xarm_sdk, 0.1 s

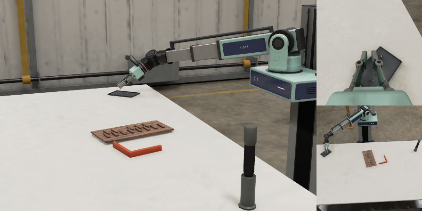R 657 -590 61, 81 -3 -58, -4 -100 0, 12. Base. Camera 1272 1816 601, -31 -91 -26, -95 33 -1
arm.set_servo_cartesian([657.2, -590.5, 60.6, 180.0, -54.5, -2.0])
arm.set_gripper_position(106)
base.move(0.0, 0.0, 0.0)

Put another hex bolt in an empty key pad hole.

arm.set_servo_cartesian([653.2, -615.8, 41.0, 179.9, -57.4, -6.5])
base.move(0.0, -0.2, 0.0)
